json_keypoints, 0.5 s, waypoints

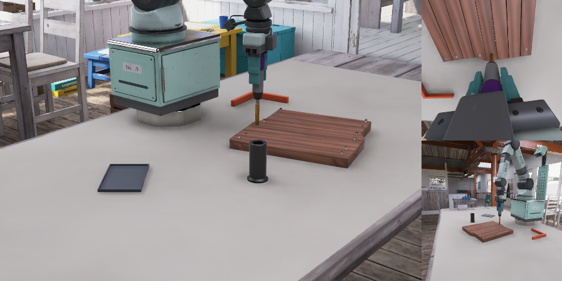R 299 39 160, 0 0 -100, 27 -96 0, 35. Camera 1287 -1265 583, -62 70 -34, 75 66 -1
{"arm": {"points": [299.3, 39.2, 280.0, 291.5, 65.5, 160.1, 306.3, 12.9, 160.0]}}

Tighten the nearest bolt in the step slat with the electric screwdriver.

{"arm": {"points": [297.6, 55.1, 296.4, 291.5, 76.4, 176.3, 303.5, 32.7, 176.5]}}
